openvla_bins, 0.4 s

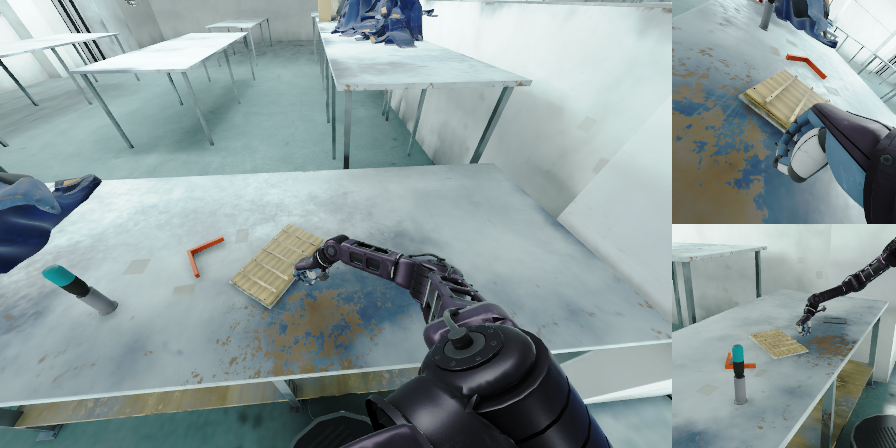R -102 192 746, -9 84 53, -92 -27 28, 0, tips 15 34 90, 16 44 91, 5 37 58, -8 34 52, -18 34 47. Base. Head -34 44. Camera 693, 0 -71 -70

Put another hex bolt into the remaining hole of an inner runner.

127 112 112 128 128 128 0 128 128 129 128 128 128 128 128 129 128 128 128 128 127 128 128 128 128 128 128
